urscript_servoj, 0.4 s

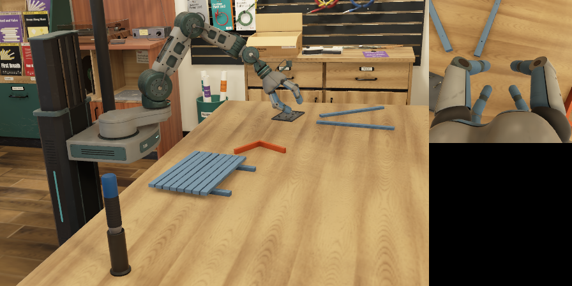R joints -47 6 28 100 28 17 150, 674 342 860, 67 -3 -75, -45 -81 -37, 62, tips 0 -41 158, 41 0 157, 0 41 157, -41 0 158. Torso joints 472. Base. Camera 994 -1666 1400, -30 90 -32, 95 30 -5
servoj([-0.8129, 0.1104, 0.4950, 1.7403, 0.4929, 0.2889, 2.6102])
rq_move(156)
set_thumb([0.000, -0.041, 0.158])
set_index([0.041, 0.000, 0.157])
set_middle([0.000, 0.041, 0.157])
set_ring([-0.041, 0.000, 0.158])
set_torso([0.472])
set_base([0.000, 0.000, 0.0000])

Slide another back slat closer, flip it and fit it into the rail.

servoj([-0.8832, 0.0742, 0.7706, 1.4035, 0.6368, 0.2563, 2.7878])
rq_move(155)
set_index([0.040, 0.000, 0.157])
set_middle([0.000, 0.040, 0.157])
set_base([0.000, 0.000, 0.0002])
